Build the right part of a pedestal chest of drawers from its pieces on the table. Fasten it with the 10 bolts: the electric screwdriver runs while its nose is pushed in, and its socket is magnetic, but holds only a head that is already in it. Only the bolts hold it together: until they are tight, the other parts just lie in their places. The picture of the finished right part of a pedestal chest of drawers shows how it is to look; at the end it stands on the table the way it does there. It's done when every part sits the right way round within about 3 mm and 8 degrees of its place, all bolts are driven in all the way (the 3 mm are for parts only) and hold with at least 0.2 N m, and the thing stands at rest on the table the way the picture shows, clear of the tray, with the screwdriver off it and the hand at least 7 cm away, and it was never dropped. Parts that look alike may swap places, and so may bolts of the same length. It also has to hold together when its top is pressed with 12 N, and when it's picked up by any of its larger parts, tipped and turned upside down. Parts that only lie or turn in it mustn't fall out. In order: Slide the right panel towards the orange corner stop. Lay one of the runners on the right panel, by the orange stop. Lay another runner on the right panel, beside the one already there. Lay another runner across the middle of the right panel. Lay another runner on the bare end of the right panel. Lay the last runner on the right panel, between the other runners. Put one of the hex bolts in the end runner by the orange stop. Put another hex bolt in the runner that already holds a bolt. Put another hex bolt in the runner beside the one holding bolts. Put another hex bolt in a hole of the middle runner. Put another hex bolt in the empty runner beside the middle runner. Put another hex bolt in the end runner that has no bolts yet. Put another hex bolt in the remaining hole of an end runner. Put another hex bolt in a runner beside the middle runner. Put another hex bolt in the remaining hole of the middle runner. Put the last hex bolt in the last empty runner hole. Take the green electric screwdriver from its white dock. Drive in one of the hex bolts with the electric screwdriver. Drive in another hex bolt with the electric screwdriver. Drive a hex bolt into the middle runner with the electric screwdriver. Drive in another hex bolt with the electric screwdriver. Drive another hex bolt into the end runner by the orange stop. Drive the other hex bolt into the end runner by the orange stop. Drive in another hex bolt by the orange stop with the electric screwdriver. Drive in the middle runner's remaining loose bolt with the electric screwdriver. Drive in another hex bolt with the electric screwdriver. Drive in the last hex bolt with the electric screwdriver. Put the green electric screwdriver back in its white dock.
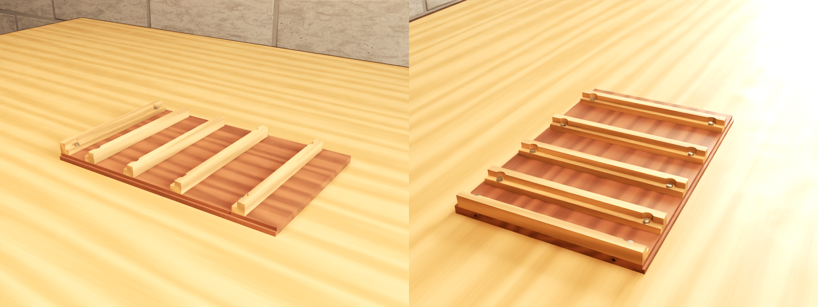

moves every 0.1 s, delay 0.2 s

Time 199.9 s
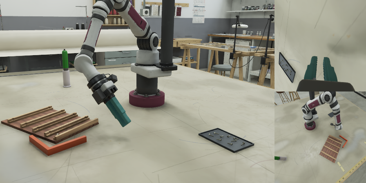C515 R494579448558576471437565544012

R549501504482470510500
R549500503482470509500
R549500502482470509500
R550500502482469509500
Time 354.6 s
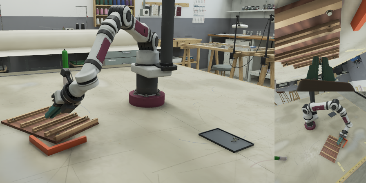C515 R420578462436561545430476433006

R478512503508491497500
R488512502504496499500
R494510501502498500500
R498506501
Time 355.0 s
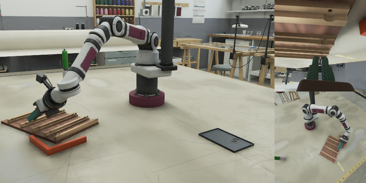C515 R406582464432557545444498417006

R499503500
hold
hold
hold
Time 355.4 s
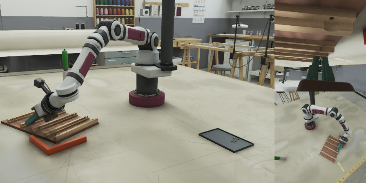C515 R404585464431557545445500416006

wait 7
R499500501
hold
R497500502
R495501503
R494501503
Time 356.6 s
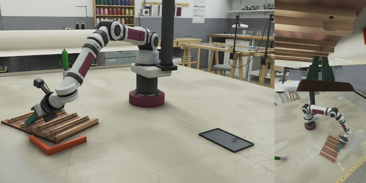C515 R404585464431557545445500416006

R495500503
R496501502
R497502501
R499502501
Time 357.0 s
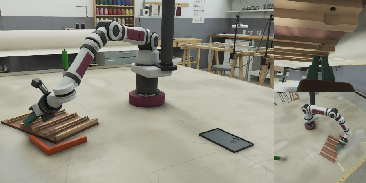C515 R401585466431557545445500416006

R500502500
hold
R500502500
R500503500
